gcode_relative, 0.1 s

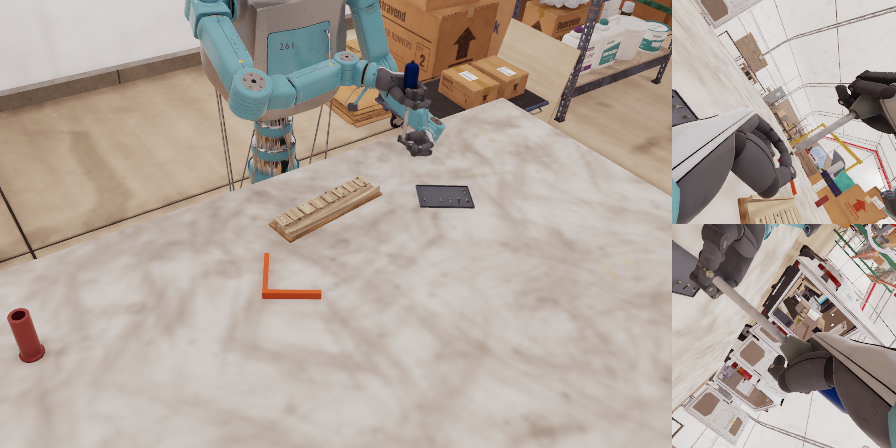R 541 106 287, 100 -4 -4, 4 100 -1, 0, tips 37 63 103, 20 34 73, 6 33 72. L 484 107 133, -9 -97 24, -100 9 -2, 0, tips 18 -40 106, 19 -52 108, 6 -43 70. Base. Camera 1548 -922 1060, -61 47 -64, 57 82 6

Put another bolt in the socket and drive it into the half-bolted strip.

T2 G91 G1 X0.5 Y-0.5 Z1.1
